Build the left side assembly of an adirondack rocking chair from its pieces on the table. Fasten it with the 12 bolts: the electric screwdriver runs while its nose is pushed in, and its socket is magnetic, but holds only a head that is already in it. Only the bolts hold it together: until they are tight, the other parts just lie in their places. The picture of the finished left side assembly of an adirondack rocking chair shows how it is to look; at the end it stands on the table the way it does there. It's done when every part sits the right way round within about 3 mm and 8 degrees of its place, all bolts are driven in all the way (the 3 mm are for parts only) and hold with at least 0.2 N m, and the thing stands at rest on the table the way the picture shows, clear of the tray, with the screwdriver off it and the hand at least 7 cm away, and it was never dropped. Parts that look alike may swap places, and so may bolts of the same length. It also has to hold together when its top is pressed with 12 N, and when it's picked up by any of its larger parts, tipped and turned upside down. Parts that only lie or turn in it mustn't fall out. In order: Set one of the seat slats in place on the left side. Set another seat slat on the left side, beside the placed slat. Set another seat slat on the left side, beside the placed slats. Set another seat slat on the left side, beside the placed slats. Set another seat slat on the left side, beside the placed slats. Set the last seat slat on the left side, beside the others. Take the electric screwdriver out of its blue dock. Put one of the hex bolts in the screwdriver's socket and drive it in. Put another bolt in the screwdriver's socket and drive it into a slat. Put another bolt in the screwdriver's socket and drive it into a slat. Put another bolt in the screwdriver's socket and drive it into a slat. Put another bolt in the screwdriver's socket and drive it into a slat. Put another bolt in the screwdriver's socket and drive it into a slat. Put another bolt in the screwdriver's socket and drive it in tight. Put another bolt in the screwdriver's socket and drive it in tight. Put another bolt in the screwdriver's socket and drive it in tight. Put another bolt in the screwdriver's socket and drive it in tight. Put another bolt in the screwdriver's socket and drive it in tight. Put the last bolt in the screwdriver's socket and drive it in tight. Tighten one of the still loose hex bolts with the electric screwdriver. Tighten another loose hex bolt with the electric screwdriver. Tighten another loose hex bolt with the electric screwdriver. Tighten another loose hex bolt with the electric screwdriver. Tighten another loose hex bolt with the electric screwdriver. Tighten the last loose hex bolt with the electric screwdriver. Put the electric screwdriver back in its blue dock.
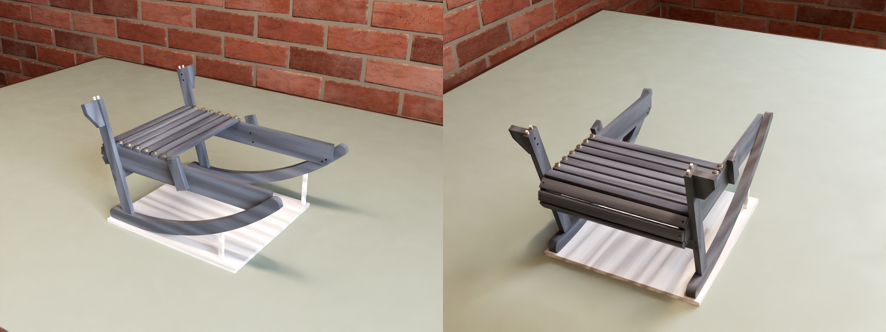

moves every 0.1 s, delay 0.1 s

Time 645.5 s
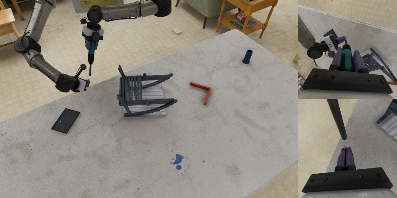C550 R411739481537568563586501448002e335694507 L421693503471593478582536544030e515645526

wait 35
L499501499
L498503498
L497506497
L496508497
L496508497
L497506497
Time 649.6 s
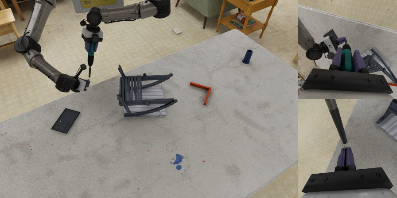C550 R411739481537568563586501448002e335694507 L419697501471593478582536544030e513648525

L499504497
L499502498
L500501499
hold
hold
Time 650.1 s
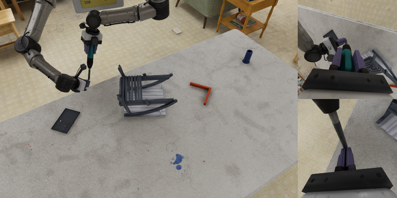C550 R411739481537568563586501448002e335694507 L419699500471593478582536544030e513649525

hold
L500500500
L499500500
hold
hold
hold
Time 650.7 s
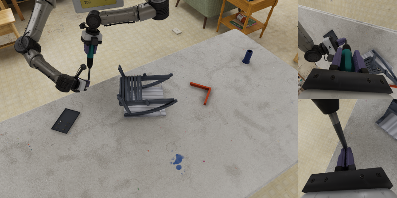C550 R411739481537568563586501448002e335694507 L419699500471593478582536544030e512649525

hold
L500500499
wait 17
L500500500500498501500e500498500
L499500500501496502500
L499499500501497501500
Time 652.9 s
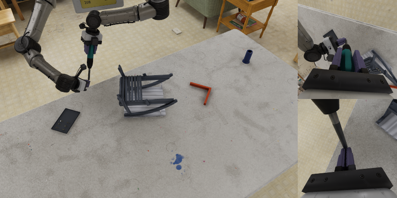C550 R411739481537568563586501448002e335694507 L418699500471593478580537547030e512649525

hold
R500499499 L500500500499502499500
L501500500499506498500
L501500500499507498500
L500499500499506498500
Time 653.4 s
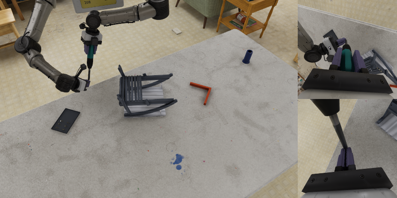C550 R411739481537568563586500449002e335694507 L419699500472593478584535542030e512648525

L500499500499504498500
hold
hold
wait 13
R500501500500500500514
hold
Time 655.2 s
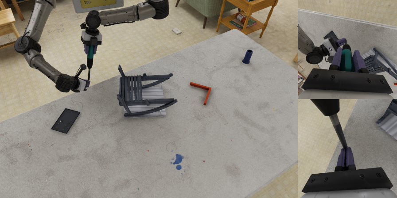C550 R411739481537568563586500448002e335694507 L419699500472594478586534539030e512648524

hold
hold
hold
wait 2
L500499500
hold
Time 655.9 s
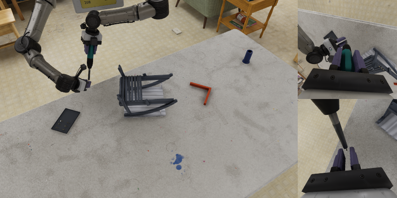C550 R411739481537568563586500448016e335694507 L419699500473594478586534539030e512648524

hold
hold
hold
hold
hold
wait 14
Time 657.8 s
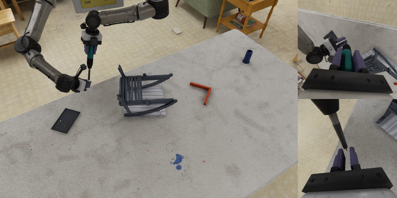C550 R411739481537568563586500448016e335694507 L419699500473594478586534539030e512648524

hold
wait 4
R499499498 L500497500
R498497496 L501495501
R497495491499499500500 L503493502
R495495484498497499497 L506491501501498500500
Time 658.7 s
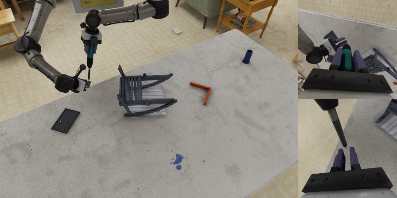C550 R410738479537569563586500449016e336693506 L419698501472594478586534539030e512647525

R493496473495492498500 L512489497502495500500
R493497464492488498500 L519488493503491500500
R494501458489484497500 L527489489504487500500
R495505455486480496497 L533491486506483499500
R495509453483476495500 L537492484507481499500
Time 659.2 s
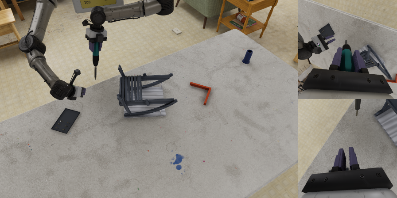C550 R406738460526577559596489473010e350687499 L431693497477596481576530558030e520644528

R494511452481473495500 L539491483507480499500
R492512455480472495500 L540491485507480500500
R491512460480472495500 L540491487507480500500
R489511468481473495500 L541490489508480500500e519492513
R489510474481474495503 L543488490509479501500
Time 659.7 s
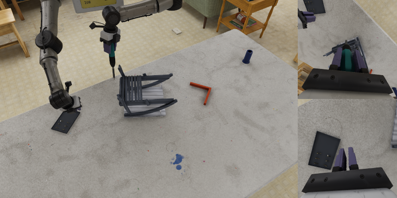C550 R402743439511591541595478523010e372679495 L451689489484598487552520583030e529642533

R487510478481473495500 L546487491509478501500
R485511483481473495500 L546488493509478501500
R485511489481474495497e450507502 L544493497508480501500
R486511495482475495500 L538499500507482502500
R486514499484477495500 L529503500506486501500
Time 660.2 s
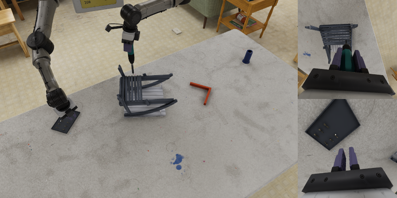C550 R394749429507599508565489575013e356681496 L477684486483599498511504599030e543640544

R487516500486480495500 L520506501504491501500
R490516500490485496500 L510508500502495500500
R494513500494490498500 L504507500501498500500
R498511500496494499500 L501503499
R499509500
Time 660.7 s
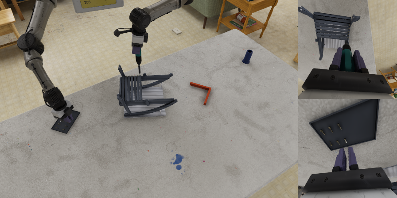C550 R390757430512599494543501590010e345686500 L482687486483598501502499600030e545642546

R499506500 L500499500
R500502500500500500503
hold
hold
hold
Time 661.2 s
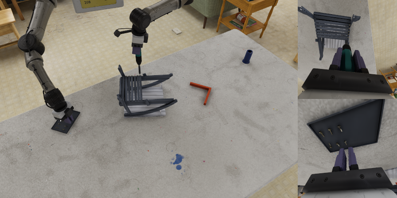C550 R390759430512599493542501591013e345687500 L482688486483598501502499600030e545642546

R500499500500500500497
hold
hold
hold
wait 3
R500500500500500500503
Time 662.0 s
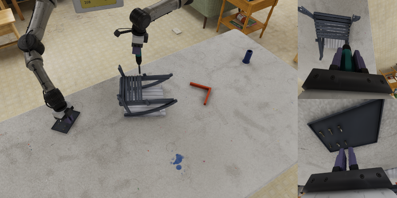C550 R390758430512599493542501591010e345686500 L482687486483598501502499600030e545642546

hold
hold
hold
R500500499500500500503
R500500499500500500497
hold
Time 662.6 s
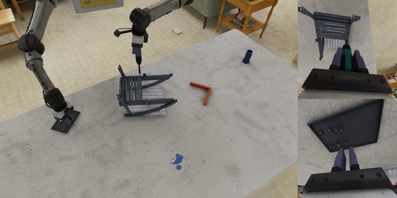C550 R390758430512599493542501591013e345686500 L482687486483598501502499600030e545642546

hold
hold
hold
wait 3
R500500500500501500503
hold
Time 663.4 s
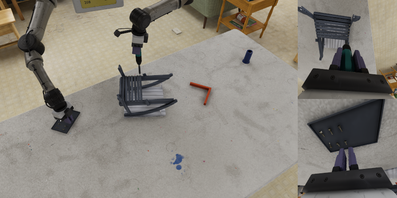C550 R390758430512599493542501591010e345686500 L482687486483598501502499600030e545642546

hold
hold
R500500500500499500497
hold
hold
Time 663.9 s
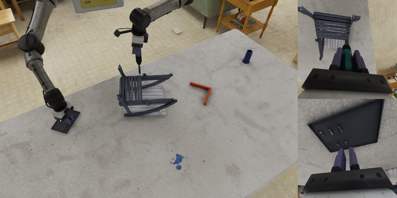C550 R390758430512599493542501591013e345686500 L482687486483598501502499600030e545642546

hold
hold
R501502499 L500501501
R501505499500499499500 L500503503
R501508500500497499500 L500505505
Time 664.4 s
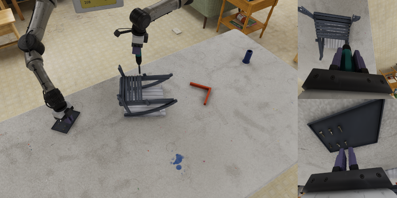C550 R390759430512599494542501591010e346687500 L482688487483598501502499600030e546643547

R501510500500496500503 L500506506
R502510500500497500500 L501505505e502499503
R501509500500498500500e506502500 L502504503
R499506500 L501502501
R500503498500500500497 L499501500
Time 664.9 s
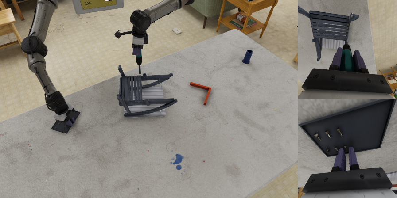C550 R390764430513599494537500593013e349688500 L483691489483598501502499600030e547642548

R500505500 L499503500
L500501500
R500502501
hold
hold
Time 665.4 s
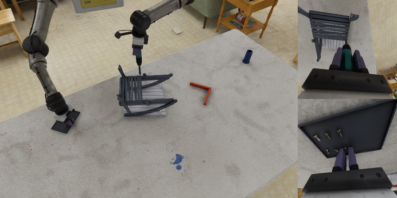C550 R390765430513599495537500593010e350689500 L482692489483598501502499600030e547642548

hold
hold
R500502500500500500503
hold
hold
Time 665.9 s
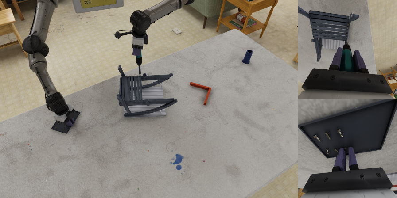C550 R390765430514599495537500593011e350689500 L482692489483599501502499600030e547642548

R500502501500500500497
hold
hold
R500502500499500501497
hold
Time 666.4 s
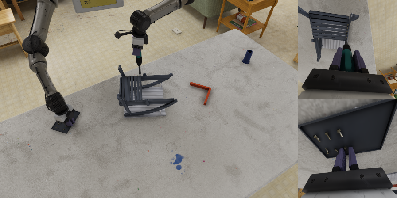C550 R390765430514599495537499593009e350689501 L482692489483599501502499600030e547642548

R499502500500500500500
hold
hold
hold
R500502500500500500497
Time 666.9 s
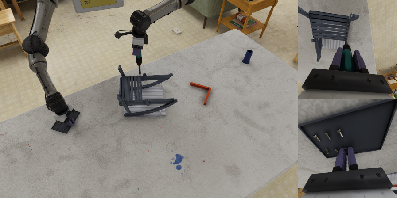C550 R390765430514599495537500593009e350689501 L482692489483598501502499600030e547642548

L500500501
L500498501
R499501499499500501500 L500497500
R500501499499500501497 L500496499
hold
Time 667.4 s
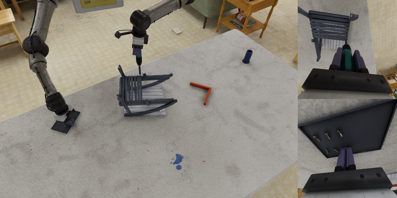C550 R390765430513599495537500593002e350689500 L482691489483598501502499600030e547642548

L500499500
R500501500500500500507 L500501500
L500502500
L500502500
hold
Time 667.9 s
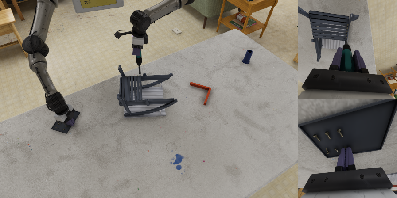C550 R390765430513599494537500593002e350689500 L482692489483598501502499600030e547643548

hold
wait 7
L500500500
hold
hold
hold
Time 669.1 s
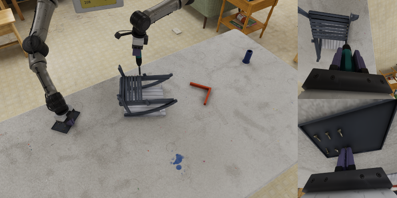C550 R390765430513599494537500593002e350689501 L482692489483598501502499600030e547643548

hold
L501499500
hold
L502500500
hold
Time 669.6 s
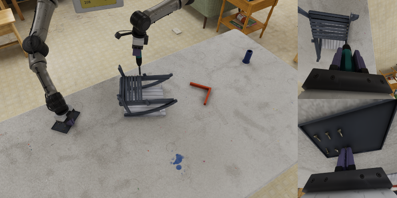C550 R390765430513599494537500593002e350689501 L482692489483598501502499600030e547643548

L501500501
L501501501
L500502500
L500502500
L500501500
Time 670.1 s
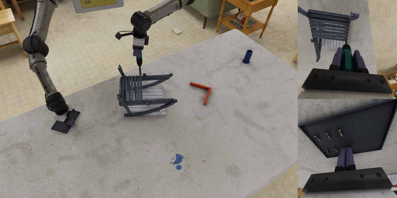C550 R390765430513599494537500593002e350689501 L483693489483598501502499600030e547643548

hold
L500500500
hold
hold
hold
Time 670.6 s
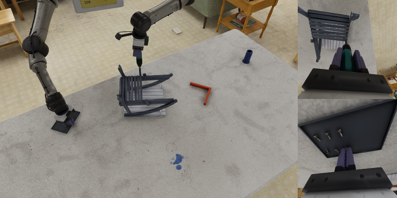C550 R390765430513599494537500593002e350689501 L483694489483598501502499600030e547643548

hold
hold
hold
hold
hold
hold
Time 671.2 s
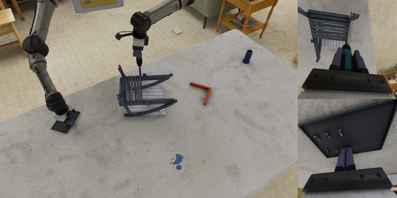C550 R390765430513599494537500593002e350689501 L483694489483598501502499600030e547643548

hold
hold
hold
hold
hold
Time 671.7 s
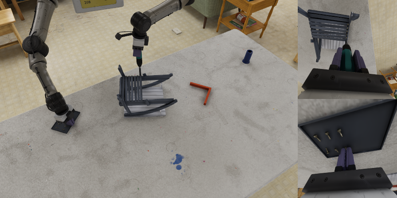C550 R390765430513599494537500593002e350689501 L483694489483598501502499600030e547643548

hold
hold
R500499500 L501502500
R500494501500501500500 L501504500
R500487503501502500500 L501505500
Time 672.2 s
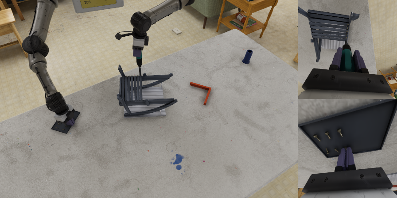C550 R390764430513599495537500593002e349689501 L483694489482598501502499600030e547644548

R500482509503504499500 L500505500
R501480518505509498500
R503481528508514497500
R504484536511518496500
R505488541514521496500e473497508
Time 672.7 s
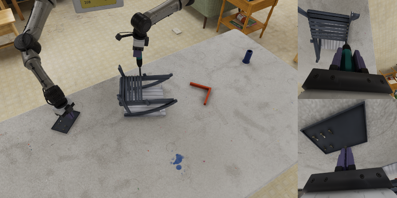C550 R391755439516599500552491585002e336686503 L483694489482598501502499600030e547644548

R507490544516525496500 L500504501
R508491544518526497500
R508491543519526498500 L500503501
R509491540520526500500
R510490535521526501500
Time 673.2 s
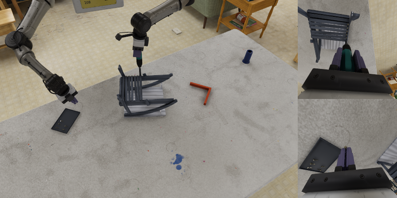C550 R395749462527594520583467545002e325687508 L483694489482598501502499600030e547644548

R512490530522525503500
R514491526522524505500e502501499
R515492521522522506500 L500502500
R514491516521521507500 L500500500
R514491512521520508500 L500499500
